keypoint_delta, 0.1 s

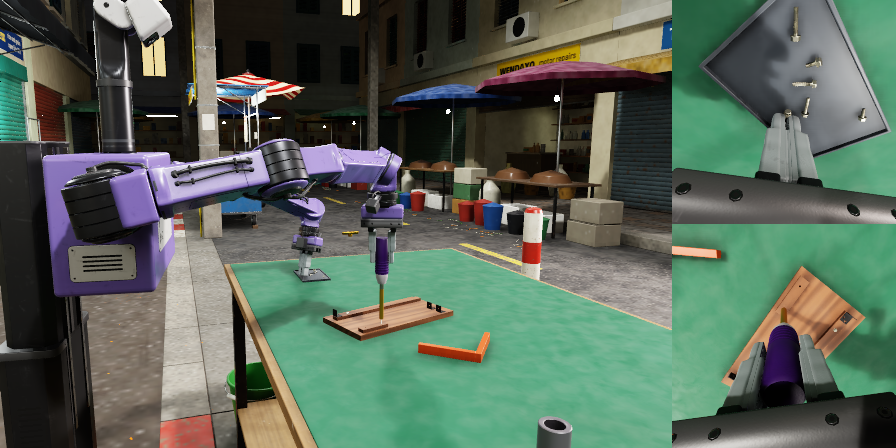R 107 259 1172, 0 100 1, -99 0 16, 32. L -112 425 1690, -14 96 -24, 86 0 -50, 2. Base. Camera 1203, 0 15 99, 100 0 0

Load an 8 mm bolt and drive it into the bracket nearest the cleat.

R500500500490500502510500499 L500500500496501503504501498 B500500500
